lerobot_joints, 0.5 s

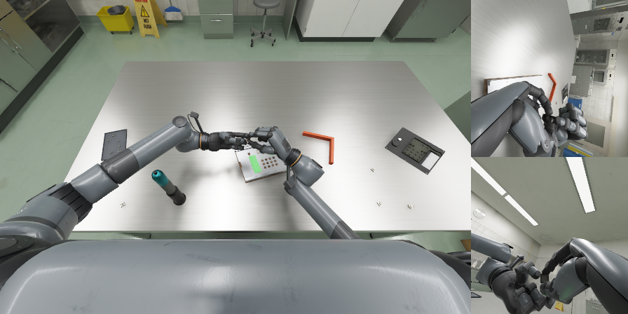R joints -10 29 -29 100 -22 38 60, 472 -52 159, 40 85 -34, 42 16 89, 3, tips 16 32 124, 24 58 126, 6 44 68, -13 41 59. L joints 25 41 -45 95 131 -47 48, 468 -41 153, -40 -85 34, -54 52 66, 4, tips 17 -32 108, 25 -61 110, 6 -43 72, -13 -41 62. Torso joints 670. Base. Head 0 60. Camera 117 0 648, 50 0 -87, 0 -100 0
{"right_j1.pos": -9.9, "right_j2.pos": 28.8, "right_j3.pos": -29.4, "right_j4.pos": 99.7, "right_j5.pos": -21.5, "right_j6.pos": 38.0, "right_j7.pos": 60.0, "right_grip.pos": 3, "right_thumb_x.pos": 16.0, "right_thumb_y.pos": 31.6, "right_thumb_z.pos": 123.6, "right_index_x.pos": 24.5, "right_index_y.pos": 58.3, "right_index_z.pos": 125.6, "right_middle_x.pos": 5.6, "right_middle_y.pos": 43.8, "right_middle_z.pos": 67.6, "right_ring_x.pos": -13.4, "right_ring_y.pos": 41.3, "right_ring_z.pos": 59.5, "left_j1.pos": 25.2, "left_j2.pos": 40.9, "left_j3.pos": -44.6, "left_j4.pos": 94.8, "left_j5.pos": 131.3, "left_j6.pos": -46.5, "left_j7.pos": 47.8, "left_grip.pos": 4, "left_thumb_x.pos": 17.0, "left_thumb_y.pos": -31.9, "left_thumb_z.pos": 107.8, "left_index_x.pos": 25.2, "left_index_y.pos": -61.3, "left_index_z.pos": 109.5, "left_middle_x.pos": 5.6, "left_middle_y.pos": -43.4, "left_middle_z.pos": 71.5, "left_ring_x.pos": -13.3, "left_ring_y.pos": -41.0, "left_ring_z.pos": 62.4, "t1.pos": 670.0, "forward.pos": 0.0, "left.pos": 0.0, "turn_left.pos": 0.0, "pan.pos": -0.1, "tilt.pos": 59.9}

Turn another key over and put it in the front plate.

{"right_j1.pos": -10.8, "right_j2.pos": 29.7, "right_j3.pos": -28.8, "right_j4.pos": 100.7, "right_j5.pos": -21.4, "right_j6.pos": 38.2, "right_j7.pos": 60.3, "right_grip.pos": 0, "right_thumb_x.pos": 17.3, "right_thumb_y.pos": 38.0, "right_thumb_z.pos": 122.1, "right_index_x.pos": 23.6, "right_index_y.pos": 52.1, "right_index_z.pos": 123.2, "right_middle_x.pos": 5.6, "right_middle_y.pos": 43.8, "right_middle_z.pos": 67.5, "right_ring_x.pos": -13.2, "right_ring_y.pos": 41.3, "right_ring_z.pos": 59.9, "left_j1.pos": 24.8, "left_j2.pos": 40.9, "left_j3.pos": -43.2, "left_j4.pos": 92.7, "left_j5.pos": 132.1, "left_j6.pos": -49.0, "left_j7.pos": 46.4, "left_grip.pos": 4, "left_thumb_x.pos": 17.1, "left_thumb_y.pos": -31.8, "left_thumb_z.pos": 107.9, "left_index_x.pos": 24.9, "left_index_y.pos": -61.4, "left_index_z.pos": 109.5, "left_middle_x.pos": 5.6, "left_middle_y.pos": -43.4, "left_middle_z.pos": 74.6, "left_ring_x.pos": -13.3, "left_ring_y.pos": -40.4, "left_ring_z.pos": 66.0, "t1.pos": 670.0, "forward.pos": 0.0, "left.pos": 0.0, "turn_left.pos": 0.0, "pan.pos": -0.2, "tilt.pos": 59.9}
